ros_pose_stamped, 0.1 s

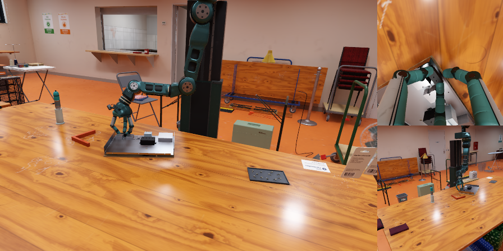R 199 -357 33, 0 0 -100, -69 73 1, 26, tips 0 -25 151, 13 8 148, -20 12 151. Base. Camera 1263 180 494, -93 -17 -34, -19 98 5
pose: {position: {x: 0.1991, y: -0.3572, z: 0.0332}, orientation: {x: 0.370, y: -0.929, z: -0.002, w: 0.001}}
gripper: {position: 0.0258}
thumb: {thumb_x: 0.0000, thumb_y: -0.0246, thumb_z: 0.1512}
index: {index_x: 0.0134, index_y: 0.0077, index_z: 0.1484}
middle: {middle_x: -0.0204, middle_y: 0.0118, middle_z: 0.1510}
base: {forward: 0.0000, left: 0.0000, turn_left: 0.000}

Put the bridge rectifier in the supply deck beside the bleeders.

pose: {position: {x: 0.2013, y: -0.3574, z: 0.0331}, orientation: {x: 0.370, y: -0.929, z: -0.001, w: 0.002}}
gripper: {position: 0.0108}
thumb: {thumb_x: -0.0010, thumb_y: -0.0176, thumb_z: 0.1492}
index: {index_x: 0.0114, index_y: 0.0068, index_z: 0.1475}
middle: {middle_x: -0.0074, middle_y: 0.0108, middle_z: 0.1470}
